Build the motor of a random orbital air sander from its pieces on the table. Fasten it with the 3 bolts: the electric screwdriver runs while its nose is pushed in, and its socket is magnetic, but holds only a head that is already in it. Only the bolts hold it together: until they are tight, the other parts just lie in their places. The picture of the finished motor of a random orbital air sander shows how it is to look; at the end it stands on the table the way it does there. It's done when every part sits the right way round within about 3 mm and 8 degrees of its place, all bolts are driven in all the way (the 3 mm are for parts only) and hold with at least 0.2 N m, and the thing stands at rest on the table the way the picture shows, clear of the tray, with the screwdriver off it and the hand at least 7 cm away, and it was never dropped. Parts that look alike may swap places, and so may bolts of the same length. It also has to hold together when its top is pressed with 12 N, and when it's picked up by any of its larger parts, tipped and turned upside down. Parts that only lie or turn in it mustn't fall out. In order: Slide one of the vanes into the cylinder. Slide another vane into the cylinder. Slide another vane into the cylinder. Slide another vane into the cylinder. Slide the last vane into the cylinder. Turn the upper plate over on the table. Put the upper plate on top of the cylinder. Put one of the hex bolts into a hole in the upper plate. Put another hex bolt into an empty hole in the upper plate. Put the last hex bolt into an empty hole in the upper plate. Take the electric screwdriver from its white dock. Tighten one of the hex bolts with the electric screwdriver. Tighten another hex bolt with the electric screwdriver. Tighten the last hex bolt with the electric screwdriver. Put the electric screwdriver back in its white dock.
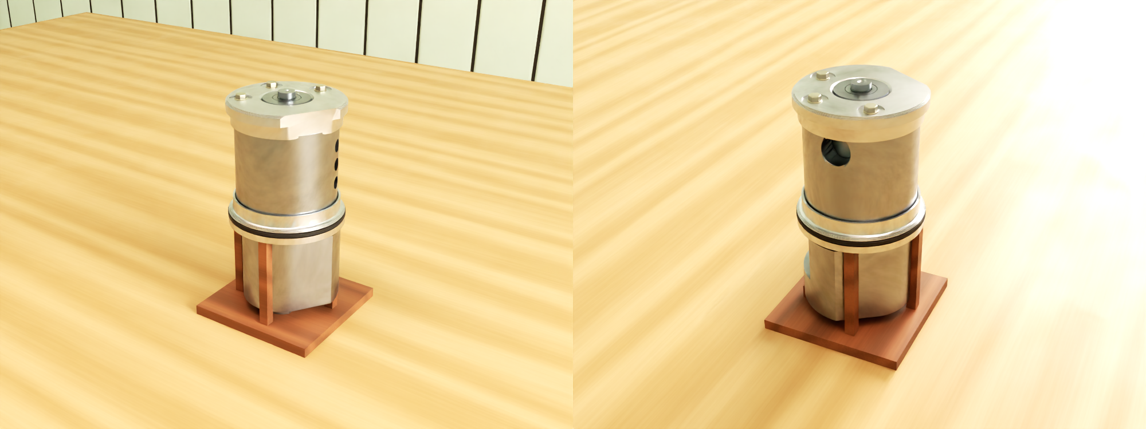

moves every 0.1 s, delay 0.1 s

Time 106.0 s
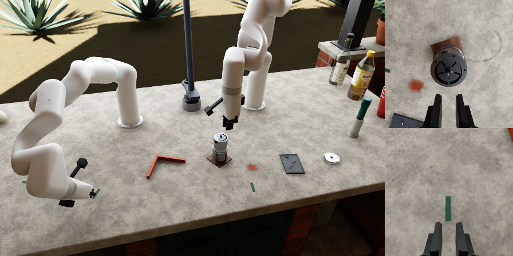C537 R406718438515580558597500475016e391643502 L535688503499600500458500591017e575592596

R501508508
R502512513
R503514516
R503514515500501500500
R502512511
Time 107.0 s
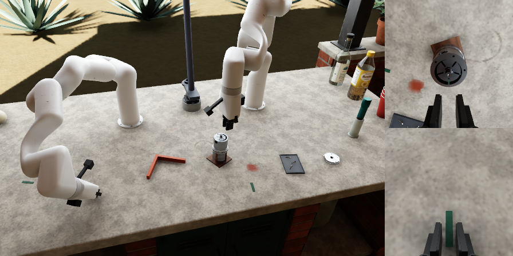C537 R407727446515580558597500474016e384640507 L535688503499600500458500591017e575592596

R500502499
hold
R500501500
R500501500500500500492
R500501500500500500492
R500501500500500500492
R500501500500500500493
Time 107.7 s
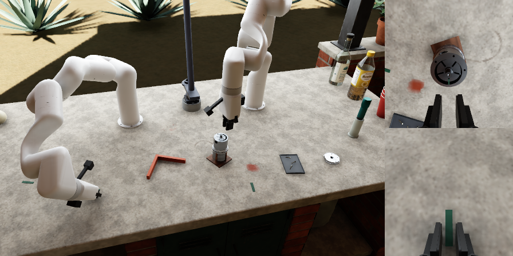C537 R407727446516580558597500474010e384640507 L535688503499600500458500591017e575592596

R500501501500500500495
R500501501499500500495
R500501501500500500495
hold
hold
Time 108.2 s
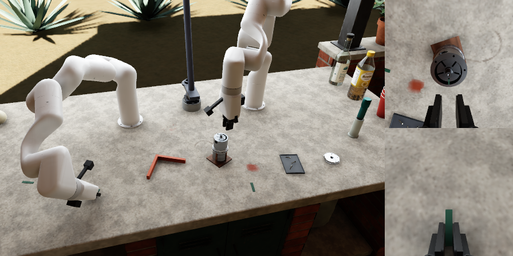C537 R407727446516580558597500474008e384640507 L535688503499600500458500591017e575592596

R500499501
R500496501e502495501
R500491500
R500490498
hold
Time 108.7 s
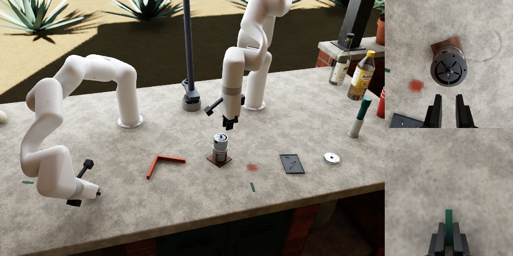C537 R407726446516580558597500474008e385639507 L535688503499600500458500591017e575592596

R500499500
hold
hold
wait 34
R501497500 L499499500501499500500
R502493501 L498498500502497500500
